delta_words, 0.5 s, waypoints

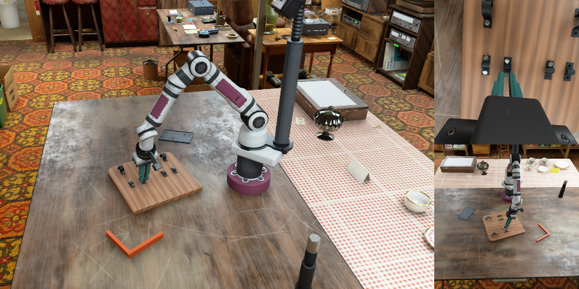R -248 880 1180, -15 96 25, 85 -1 53, 8. Camera 932, 2 52 85, 100 -3 0

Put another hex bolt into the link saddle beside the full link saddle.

R down 8 away 1 tipaway 0 close 8
